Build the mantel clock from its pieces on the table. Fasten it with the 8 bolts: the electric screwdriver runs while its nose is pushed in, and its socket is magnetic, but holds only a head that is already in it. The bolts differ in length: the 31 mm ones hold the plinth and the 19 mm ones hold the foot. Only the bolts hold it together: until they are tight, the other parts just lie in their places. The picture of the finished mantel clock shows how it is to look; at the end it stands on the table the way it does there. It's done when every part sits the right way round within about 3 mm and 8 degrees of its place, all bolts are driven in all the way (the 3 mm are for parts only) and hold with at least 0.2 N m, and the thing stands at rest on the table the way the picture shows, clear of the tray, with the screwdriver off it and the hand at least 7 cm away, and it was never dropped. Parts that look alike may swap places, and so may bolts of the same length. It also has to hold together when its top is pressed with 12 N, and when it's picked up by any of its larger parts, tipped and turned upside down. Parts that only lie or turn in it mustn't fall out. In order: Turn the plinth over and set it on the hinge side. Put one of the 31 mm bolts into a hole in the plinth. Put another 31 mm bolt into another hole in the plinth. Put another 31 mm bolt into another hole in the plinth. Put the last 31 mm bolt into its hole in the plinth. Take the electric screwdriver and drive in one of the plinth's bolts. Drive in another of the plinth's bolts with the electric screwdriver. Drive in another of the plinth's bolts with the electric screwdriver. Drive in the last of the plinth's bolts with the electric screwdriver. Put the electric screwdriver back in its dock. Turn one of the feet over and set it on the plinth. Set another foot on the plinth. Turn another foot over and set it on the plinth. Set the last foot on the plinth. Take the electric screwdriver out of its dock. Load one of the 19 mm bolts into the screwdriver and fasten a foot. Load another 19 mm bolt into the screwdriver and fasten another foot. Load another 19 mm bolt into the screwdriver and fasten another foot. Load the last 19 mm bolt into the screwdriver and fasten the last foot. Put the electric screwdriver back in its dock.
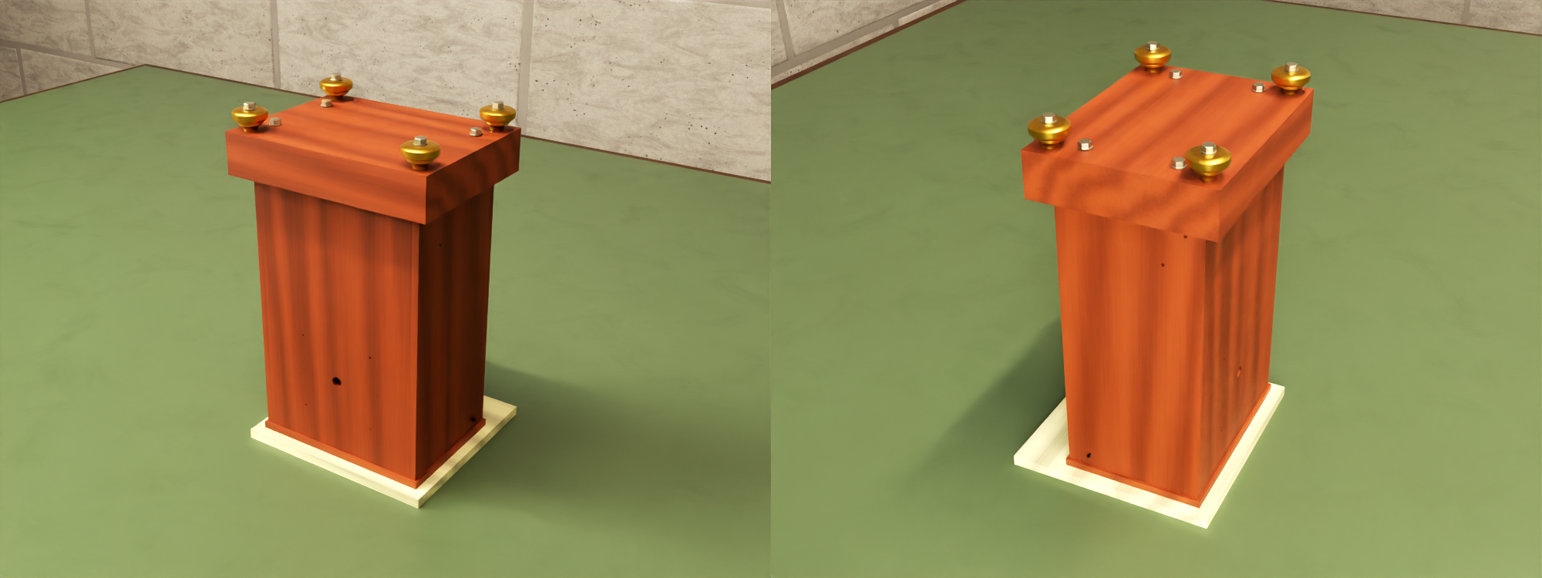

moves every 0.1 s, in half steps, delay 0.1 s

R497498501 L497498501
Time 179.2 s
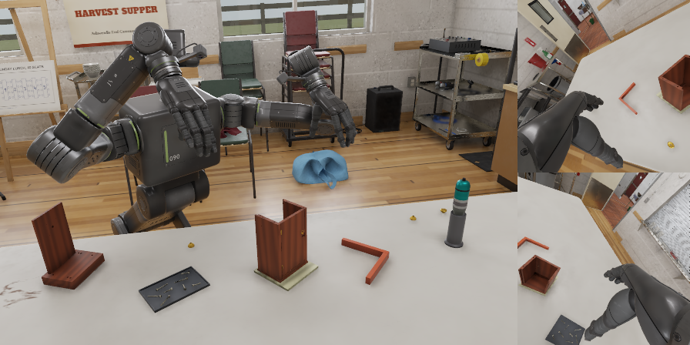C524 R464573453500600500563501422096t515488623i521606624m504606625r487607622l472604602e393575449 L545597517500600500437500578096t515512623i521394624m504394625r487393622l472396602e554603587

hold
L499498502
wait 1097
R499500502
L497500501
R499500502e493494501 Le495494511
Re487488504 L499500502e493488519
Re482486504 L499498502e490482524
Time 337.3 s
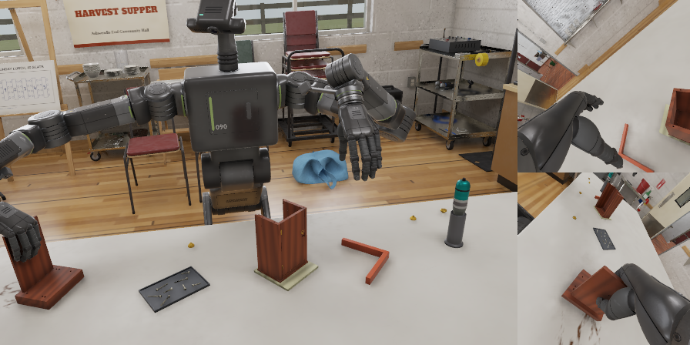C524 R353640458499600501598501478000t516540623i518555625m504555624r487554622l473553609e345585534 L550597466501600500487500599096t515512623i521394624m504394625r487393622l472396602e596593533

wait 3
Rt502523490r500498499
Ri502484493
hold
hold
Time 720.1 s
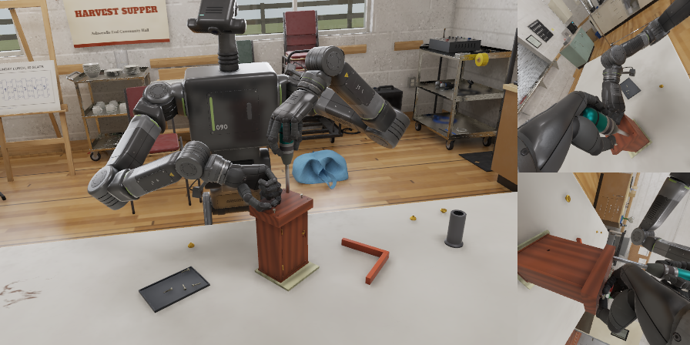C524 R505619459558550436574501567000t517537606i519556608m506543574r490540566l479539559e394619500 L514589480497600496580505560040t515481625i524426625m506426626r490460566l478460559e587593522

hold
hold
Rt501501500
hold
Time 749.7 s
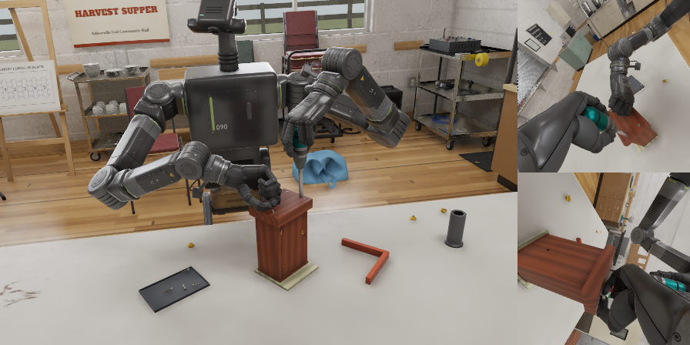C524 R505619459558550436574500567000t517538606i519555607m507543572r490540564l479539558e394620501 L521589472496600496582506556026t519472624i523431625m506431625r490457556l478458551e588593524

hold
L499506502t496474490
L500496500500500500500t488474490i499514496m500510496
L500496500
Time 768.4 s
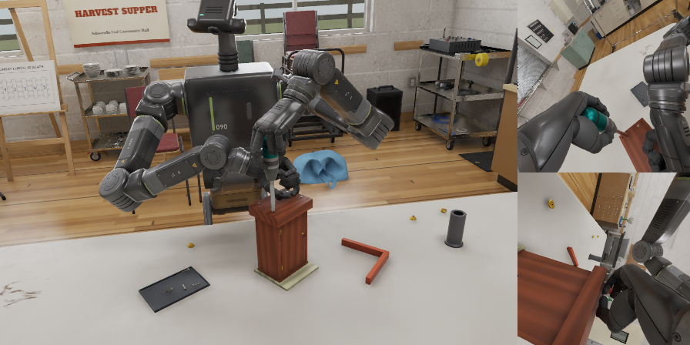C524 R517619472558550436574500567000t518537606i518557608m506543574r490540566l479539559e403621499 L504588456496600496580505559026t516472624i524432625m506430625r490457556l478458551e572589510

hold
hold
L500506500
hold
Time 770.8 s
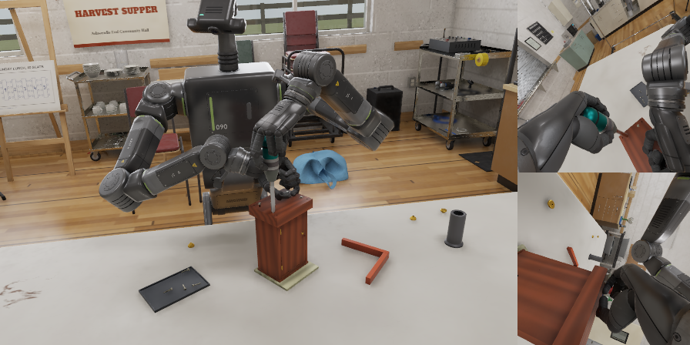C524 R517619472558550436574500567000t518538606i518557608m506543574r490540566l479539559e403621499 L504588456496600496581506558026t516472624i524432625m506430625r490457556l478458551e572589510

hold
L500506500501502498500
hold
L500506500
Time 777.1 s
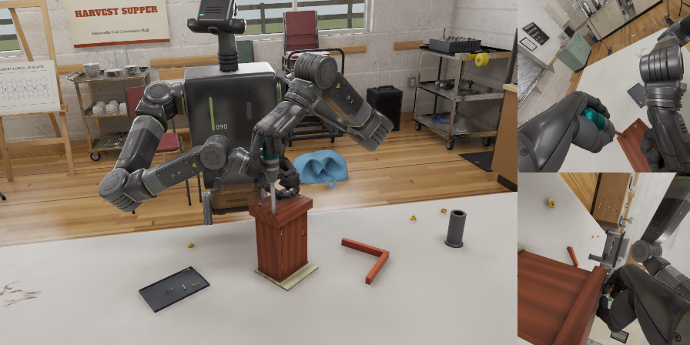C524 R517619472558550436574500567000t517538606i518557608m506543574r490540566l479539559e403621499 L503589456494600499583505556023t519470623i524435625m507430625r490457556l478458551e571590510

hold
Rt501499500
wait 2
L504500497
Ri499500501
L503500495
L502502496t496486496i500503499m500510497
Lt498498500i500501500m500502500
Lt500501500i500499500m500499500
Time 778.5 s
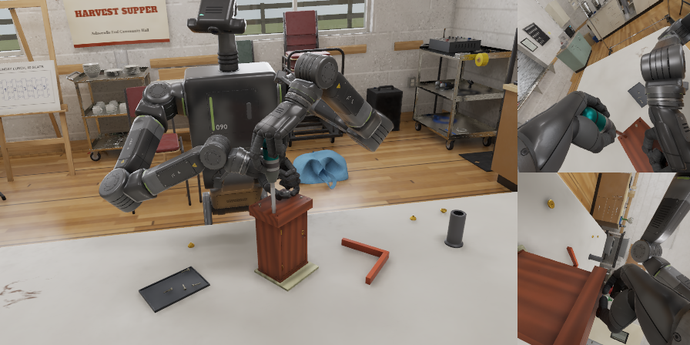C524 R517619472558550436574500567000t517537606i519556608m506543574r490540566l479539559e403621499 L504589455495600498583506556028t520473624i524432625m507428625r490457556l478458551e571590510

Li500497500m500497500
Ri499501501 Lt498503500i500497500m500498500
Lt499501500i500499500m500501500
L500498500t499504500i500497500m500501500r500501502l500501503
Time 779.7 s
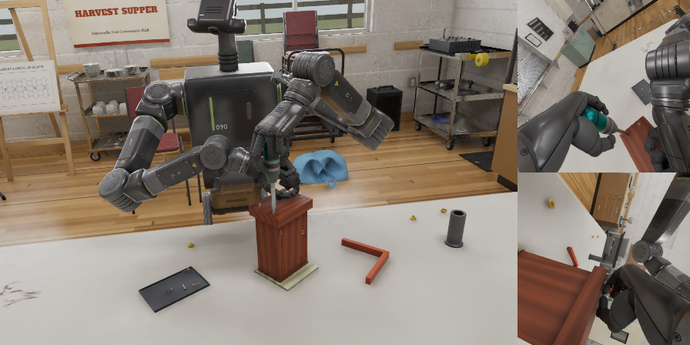C524 R517619472558550436574500567000t517538606i518557608m506543574r490540566l479539559e403621499 L504589454498600496580504560039t516480624i524426625m506426625r490461565l478460558e572589510

Lr500499501l500500501
Lr500499501l500500501
Ll500500501
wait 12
Ri500501501
hold
hold
L499496502
L499494502
hold
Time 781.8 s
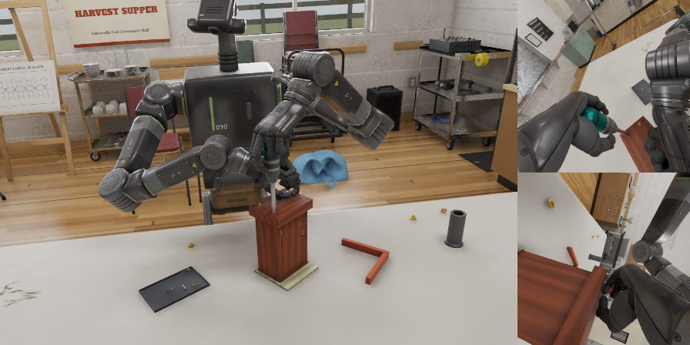C524 R517619472558550436574500567000t518538606i519557608m506543574r490540566l479539559e403621499 L504589454498600496580504560039t516480624i524426625m506426625r490460566l478461560e572589510

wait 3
Ri499501501 Lt499502500i500499500m500499500
Rt501499501
Lt499500500i500501500m500501500
Lt500497500l500500499
Lt501489499i499505500m500505499r500500498l500500498
Lt501481497i499509499m500509498r500500497l501500497
Lt501481496i499510498m500510497r500500497
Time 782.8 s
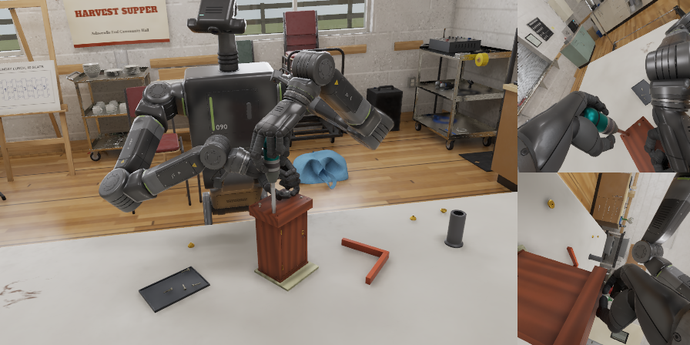C524 R517619472558550436574500567000t517538606i518557608m506543574r490540566l479539559e403621499 L504589454498600496580504560032t516475623i523428625m506429625r490460565l478461559e572588510

Lr500500497l501499497
Lt501487497r500500497
Lt502478493i499510498m500512496r500500497l500500498
Lt502477492i499511497r500500497l500500498
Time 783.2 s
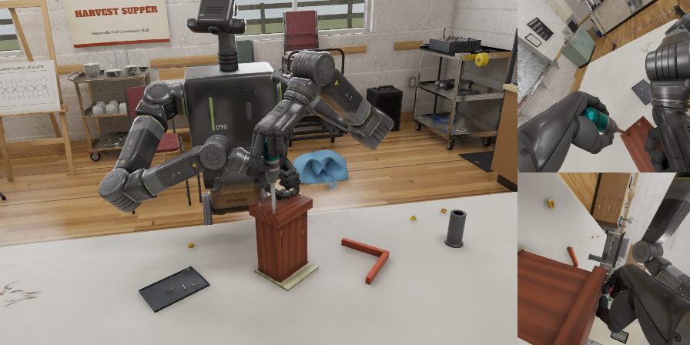C524 R517619472558550436574500567000t517538606i518557608m506543574r490540566l479539559e403621499 L504589454498600496580504560027t516473624i524431625m506430624r490460561l479460555e572589510

Rt502499501 Lt502474491i498514497m499515496l500500498
Lm499515495r500499497l500499498
Ri500501502 Ll500499498
Ll500499498
Li499513496r500499499
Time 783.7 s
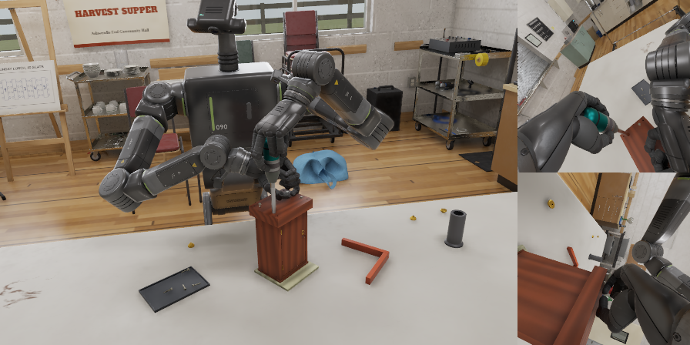C524 R517619472558550436574500567000t517538606i518557608m506543574r490540566l479539559e403621499 L504588454498600496580504560026t516473624i523431625m506431625r490459558l478459553e572588510

Ri499501502
Lr500499499
Lt502473490m500514495r499499499
Ri499501501
Lr500499499
hold
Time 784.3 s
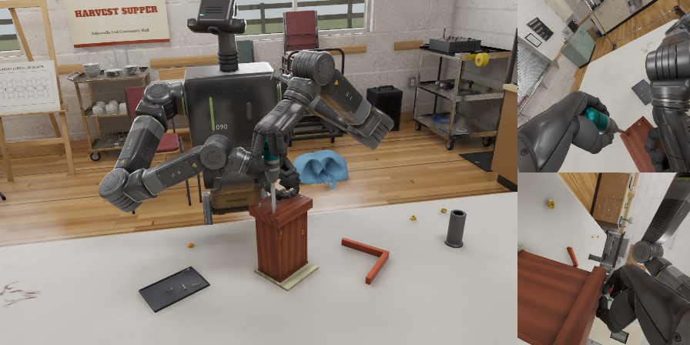C524 R517619472558550436574500567000t518537606i518557608m506543574r490540566l479539559e403621499 L504588454498600496580504560026t516473624i524432625m506431625r490457556l478459551e572588510

hold
hold
hold
Rt501500500
Ri499502501
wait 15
Ri499501502
hold
hold
hold
hold
hold
hold
hold
hold
Ri499501501 Lt503473491
hold
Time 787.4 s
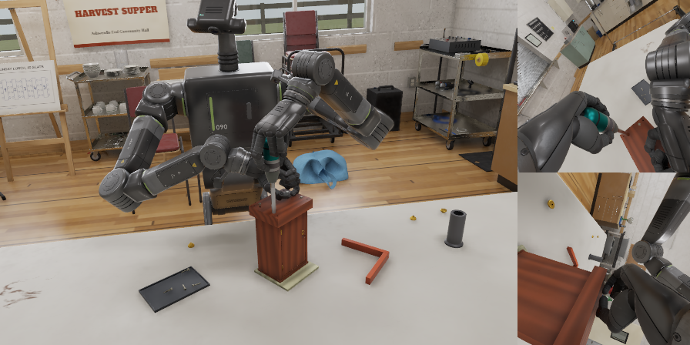C524 R517619472558550436574500567000t518537606i518557608m506543574r490540566l479539559e403621499 L504588454498600496580504560026t516473624i524432625m506431625r490457556l478459551e572588510

Lt503473490
hold
Rt501499501
hold
hold
Ri500501501
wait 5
Rt501500501
hold
hold
hold
hold
L499496502
L499490502
L499474502
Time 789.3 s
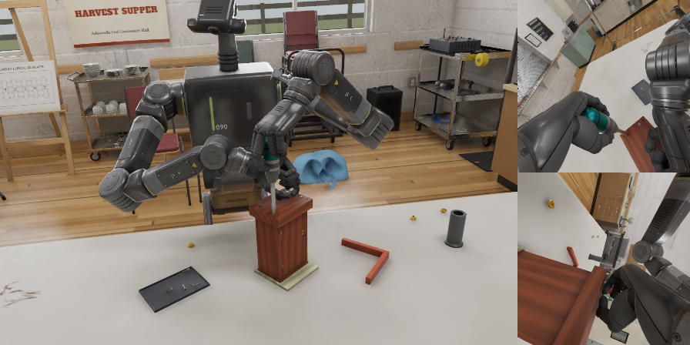C524 R517619472558550436574500567000t517538606i519557608m506543574r490540566l479539559e403621499 L504588454498600496580504560026t516473624i524432625m506431625r490457556l478459551e571588509

L498456504
L491450513
L477460527
Rt501499501 L466478536498500499500
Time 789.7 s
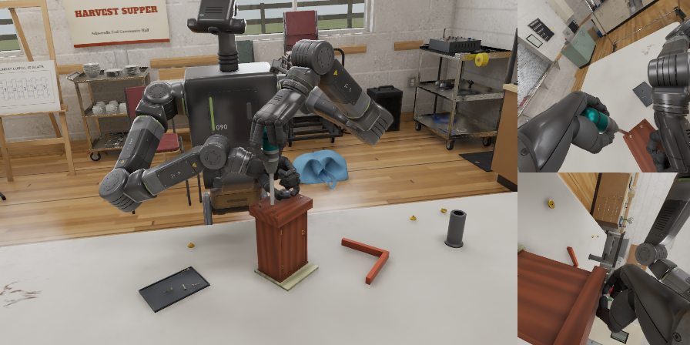C524 R517619472558550436574500567000t517538606i519557608m506543574r490540566l479539559e403621499 L503581456498600496580504560026t516473624i524432625m506431625r490457556l478459551e570583508

L462498539t502473490
L471512530
Rt501499500 L486520515
L495520504
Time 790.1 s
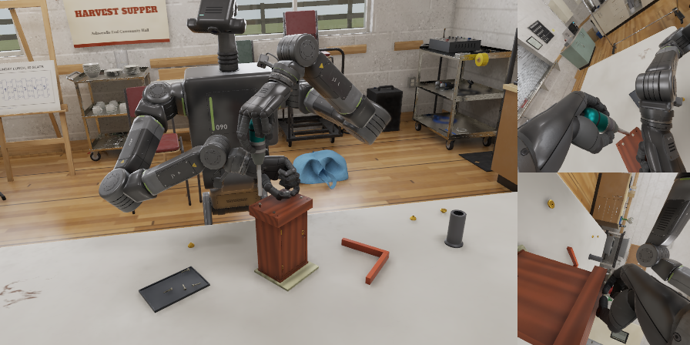C524 R517619472558550436574500567000t517538606i519557608m506543574r490540566l479539559e403621499 L497581462498600495580504560026t516473624i524432625m506431625r490457556l478459551e568584507

L500512500
L502504501
L501500503
hold
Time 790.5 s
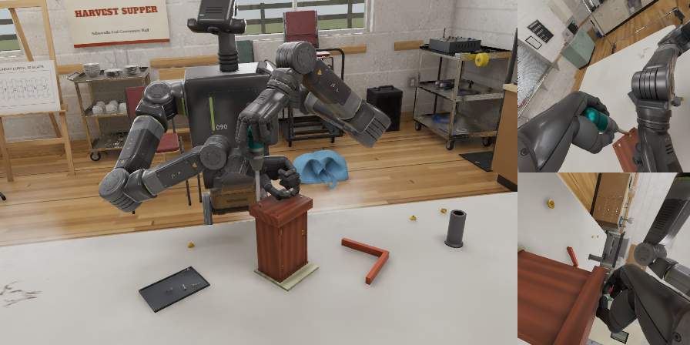C524 R517619472558550436574500567000t518537606i519557608m506543574r490540566l479539559e403621499 L496584463498600495580504560026t516473624i524432625m506431625r490457556l478459551e569586508

hold
Ri499501501
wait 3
Lt501473490
hold
hold
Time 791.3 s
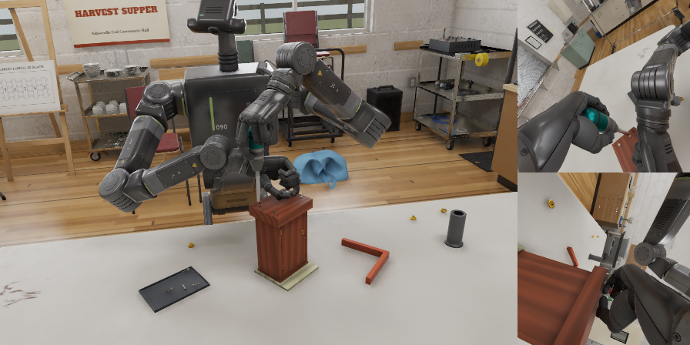C524 R517619472558550436574500567000t517537606i518557608m506543574r490540566l479539559e403621499 L496584463498600495580504560026t516473624i524432625m506431625r490457556l478459551e569587508

hold
hold
Lt502473490i498512497
Rt501500501
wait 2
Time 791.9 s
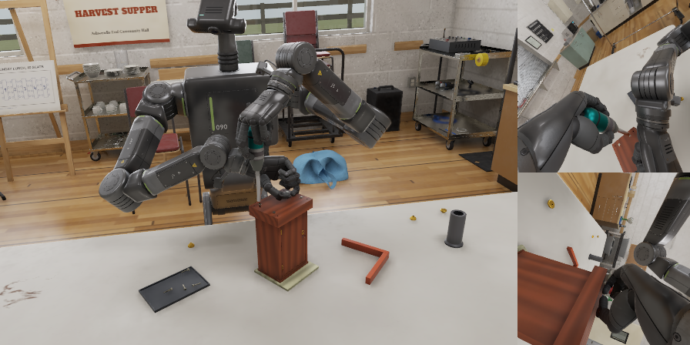C524 R517619472558550436574500567000t517537606i518557608m506543574r490540566l479539559e403621499 L496584463498600495580504560026t516473624i524431625m506431625r490457556l478459551e569587508

hold
Ri499500501
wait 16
Rt502499500
hold
hold
hold
hold
L502500501t501473490
L502506501
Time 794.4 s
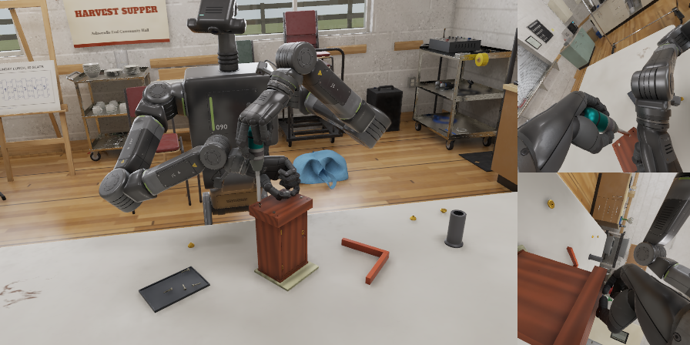C524 R517619472558550436574500567000t518537606i518557608m506543574r490540566l479539559e403621499 L496585463498600495580504560026t516473624i524431625m506431625r490457556l478459551e569587508

L502506501
Rt501500501 L501504503
Lm500515494
Lt502473490
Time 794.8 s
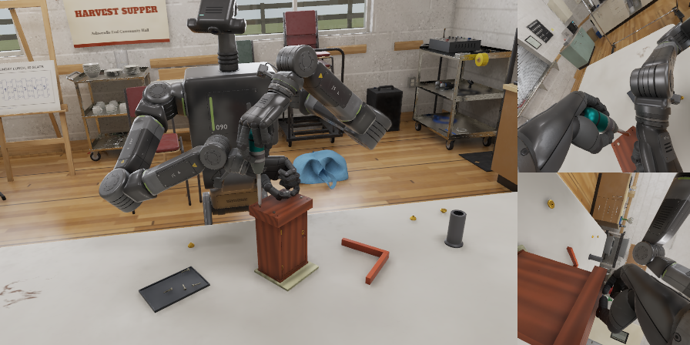C524 R517619472558550436574500567000t518537606i518557608m506543574r490540566l479539559e403621499 L496586463498600495580504560026t516472624i524431625m506431625r490457556l478459551e569588508

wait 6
Rt501500500
hold
hold
hold
hold
hold
Rt501501501
hold
hold
Lt503473490
Ri500500501
hold
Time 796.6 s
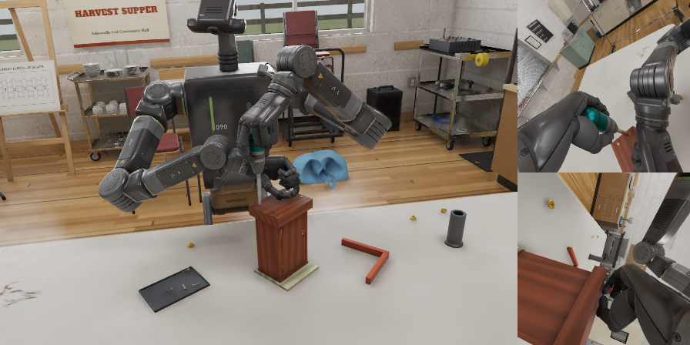C524 R517619472558550436574500567000t517538606i518557608m506543574r490540566l479539559e403621499 L496586463498600495580504560026t516473624i524431625m507431625r490457556l478459551e569588508

Rt502500500
hold
Rt502499500
hold
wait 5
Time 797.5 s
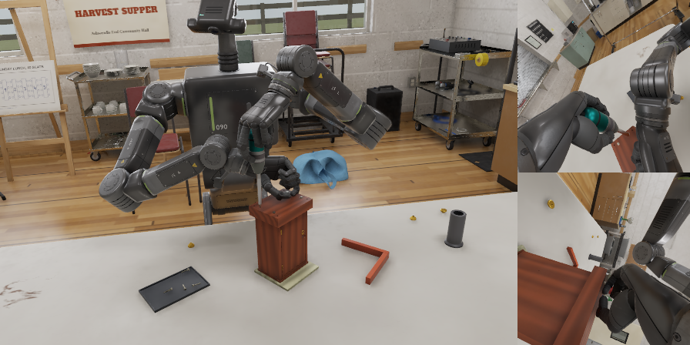C524 R517619472558550436574500567000t518537606i519556608m506543574r490540566l479539559e403621499 L496586463498600495580504560026t516473624i524431625m507431625r490457556l478459551e569588508

hold
Lt501473490
Ri499501500
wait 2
Lt502473490
R499510502
Ri499501501
hold
L499496502
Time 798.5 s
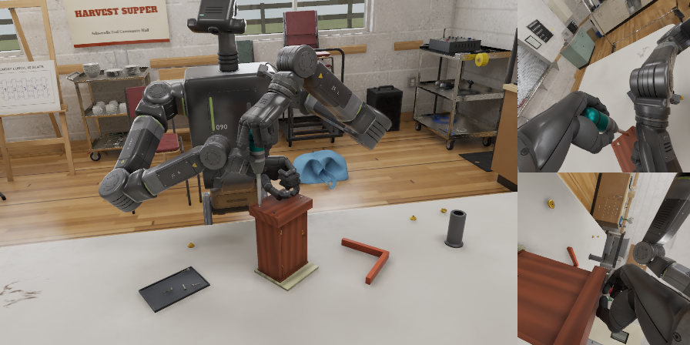C524 R517619472558550436574500567000t518538605i518557607m506543574r490540566l479539559e403621499 L496586463498600495580504560026t516473624i524431625m507431625r490457556l478459551e569588508

R499512502t501499501 L500494500
L499494502
Ri499501502 L498498504
hold
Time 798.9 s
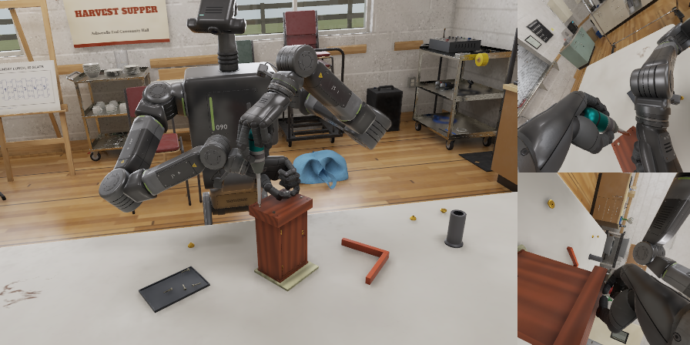C524 R517619472558550436574500567000t517538605i518557607m506543574r490540566l479539559e403621499 L496586463498600495580504560026t516473624i524431625m507431625r490457556l478459551e569588508

hold
R499514502
hold
R499512502
hold
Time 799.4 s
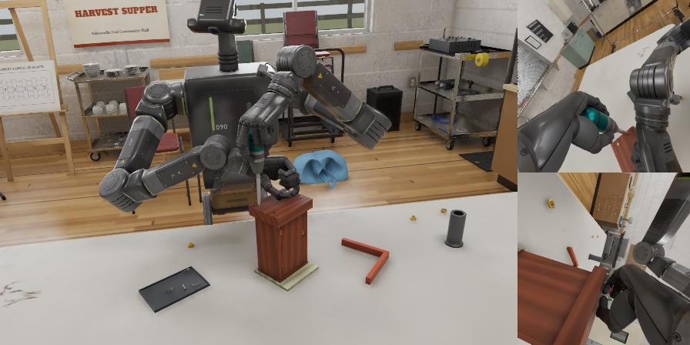C524 R517619472558550436574500567000t517537606i518557608m506543574r490540566l479539559e402621499 L496586463498600495580504560026t516473624i524431625m507431625r490457556l478459551e569588508

hold
hold
hold
hold
hold
hold
hold
hold
hold
hold
hold
Rt501499501
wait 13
Ri500501502
hold
hold
hold
hold
hold
hold
L499498502
Ri499501501 L499500502
L499504502
L500506500m499515494
L500508500
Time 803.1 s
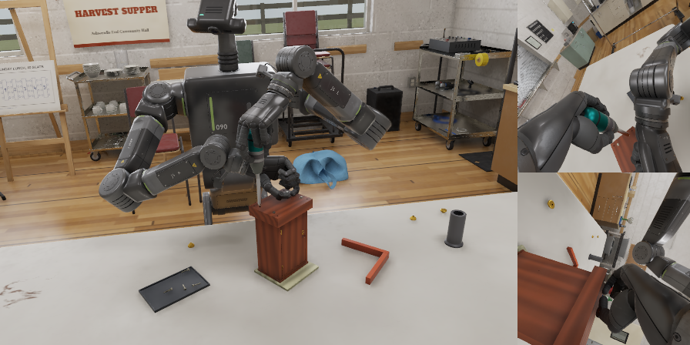C524 R517619472558550436574500567000t517537606i518557608m506543574r490540566l479539559e402621499 L496586463498600495580505560026t516473624i524431625m507431625r490457556l478459551e569588508

L500510500
hold
L502508501
Rt501500501 L502510501501502498500
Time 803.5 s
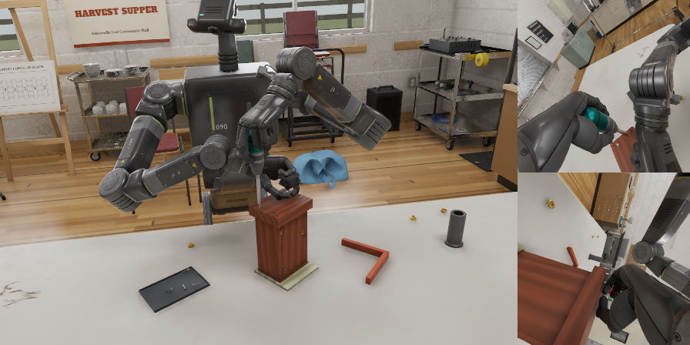C524 R517619472558550436574500567000t517537606i518557608m506543574r490540566l479539559e403621499 L496587463498600495580505560026t516472624i524431625m506431625r490457556l478459551e569588508

hold
hold
hold
hold
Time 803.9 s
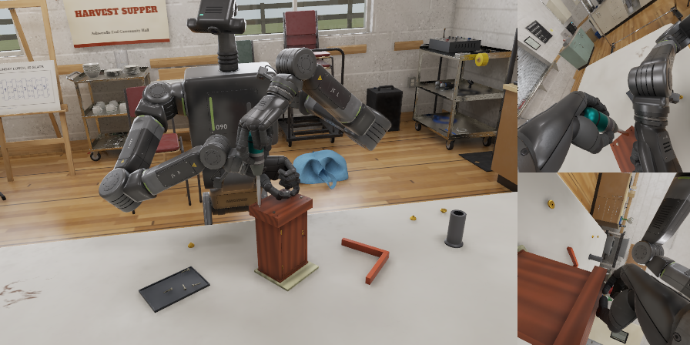C524 R517619472558550436574500567000t517538606i518557608m506543574r490540566l479539559e402621499 L496588463498600495580504559026t516472624i523431625m506431625r490457556l478459551e570589508

Rt501499500
Ri500501500
L500506500
hold
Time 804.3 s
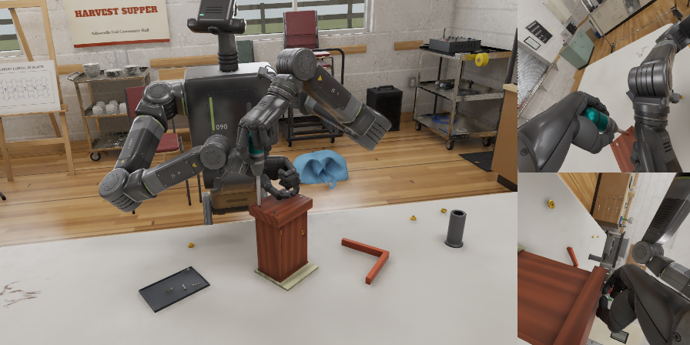C524 R517619472558550436574500567000t517538606i518557608m506543574r490540566l479539559e402621499 L496588463498600495580504559026t516472624i523431625m506431625r490457556l478459551e570589508

hold
R499510502
hold
hold
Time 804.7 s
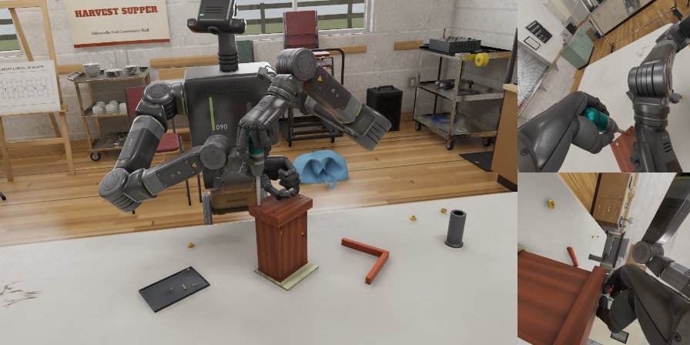C524 R517619472558550436574500567000t517538605i518557607m506543574r490540566l479539559e403621499 L496588463498600495580504559026t516472624i523431625m506431625r490457556l478459551e570589508

Ri500500501 L502506501
R500512500t501499501 Lt501473489
L500506500
Lt501473490
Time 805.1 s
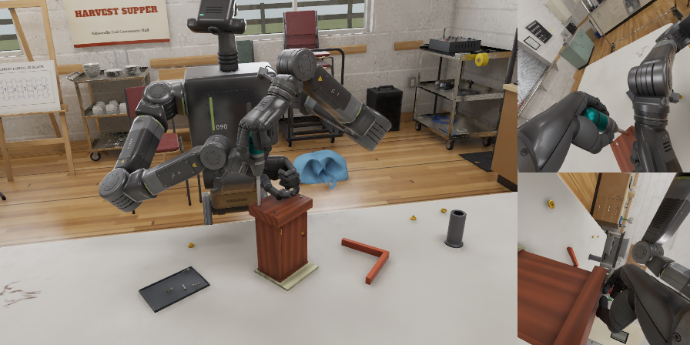C524 R517619472558550436574500567000t517537606i519557607m506543574r490540566l479539559e403621499 L496588463498600495580504559026t516472623i523431625m506431625r490457556l478459551e570589509

Ri499500502 L500506500
hold
R500514500 L502506501
L502506501500502500500
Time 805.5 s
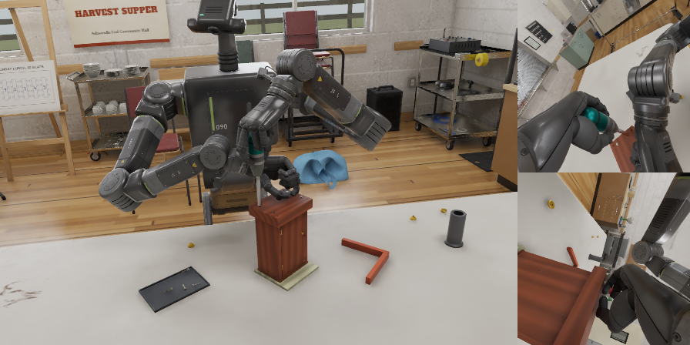C524 R517619472558550436574500567000t517537606i518556608m506543574r490540566l479539559e403621499 L496588463498600495580504559026t516472623i523431625m506431625r490457556l478459551e570589509

R500512500
hold
Lt500473490
L500506500
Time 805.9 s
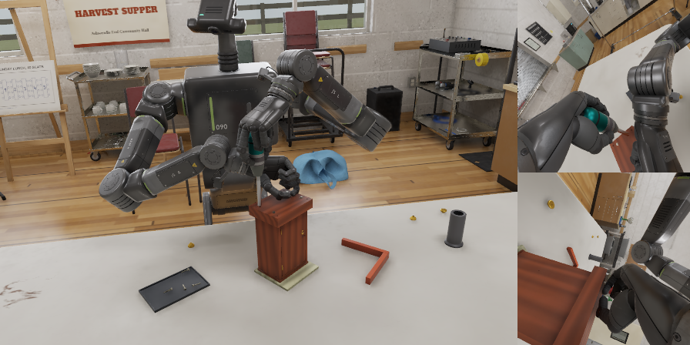C524 R517619472558550436574500567000t517537606i518556608m506543574r490540566l479539559e403621499 L496588463498600495581505559026t516472623i523431625m506431625r490457556l478459551e570589509

hold
Rt501500500
Lt501473490
hold
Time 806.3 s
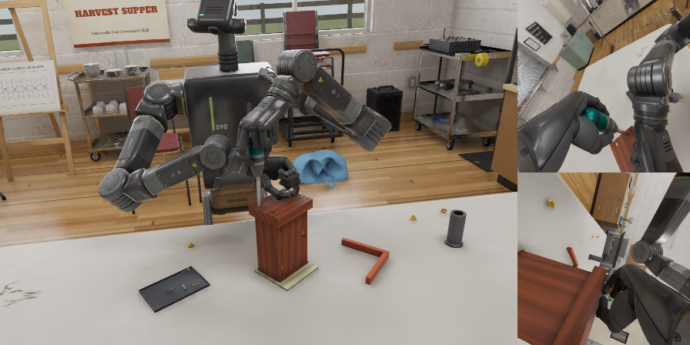C524 R517619472558550436574500567000t517537606i518556608m506543574r490540566l479539559e403621499 L496588463498600495581505559026t515472623i523431625m506431625r490457556l478459551e570589509

hold
Ri499501501 L502506501501502498500
hold
Rt501501500 L500506500
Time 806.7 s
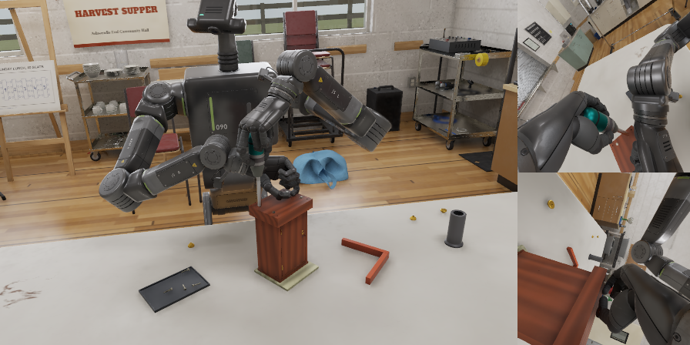C524 R517619472558550436574500567000t517537606i518557608m506543574r490540566l479539559e403621499 L496588463498600495581504558026t515472623i523431625m506431625r490457556l478459551e570589509

hold
hold
hold
hold
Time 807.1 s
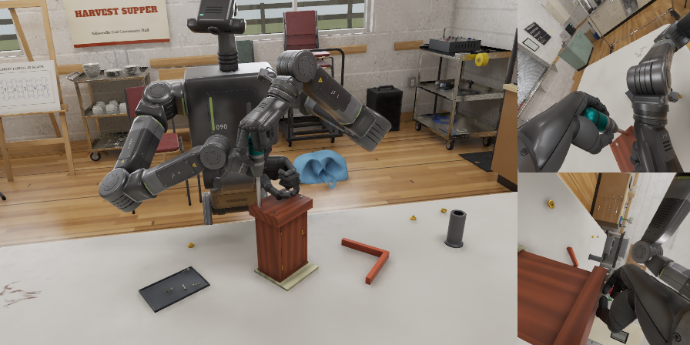C524 R517619472558550436574500567000t517537606i518557608m506543574r490540566l479539559e403621499 L496589463498600495581504558026t515472623i523431625m506431625r490457556l478459551e570589509

hold
hold
L502506501
Ri500501500 L502506501500502500500
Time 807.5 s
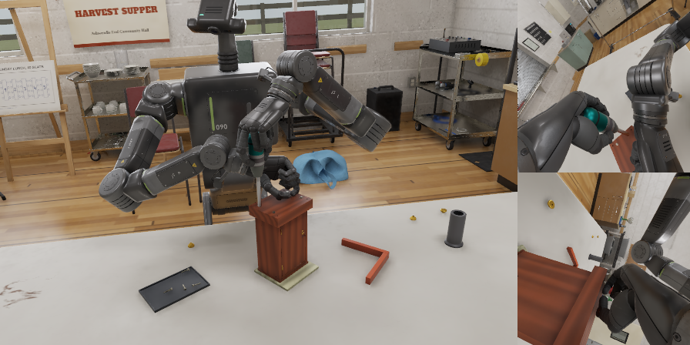C524 R517619472558550436574500567000t517537606i518557608m506543574r490540566l479539559e403621499 L496589463498600495581504558026t515472623i523431625m506431625r490457556l478459551e570589509

hold
L500506500
hold
R499510502
